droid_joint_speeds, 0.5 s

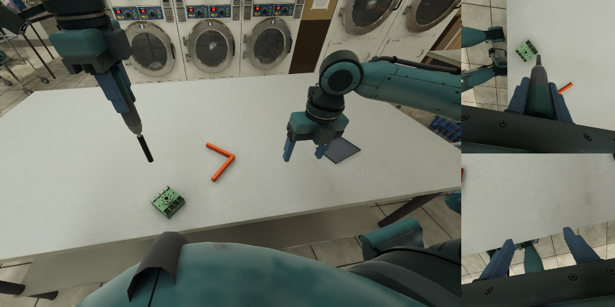R joints 94 75 -88 127 94 -94 -117, 350 -299 163, 1 0 -100, -19 -98 0, 78. L joints 111 24 -86 84 -70 104 139, 465 80 320, -1 -2 -100, 97 -25 0, 29. Torso joints 324. Base. Head -17 46. Camera 106 -24 493, 66 -21 -72, -30 -95 0

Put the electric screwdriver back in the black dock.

[0.00, 0.00, 0.00, 0.00, 0.00, 0.00, 0.00, 0.29, 0.00, 0.00, 0.00, 0.00, 0.00, 0.00, 0.00, 1.00, 0.000, 0.027, 0.136, -0.249, 0.00, 0.00]
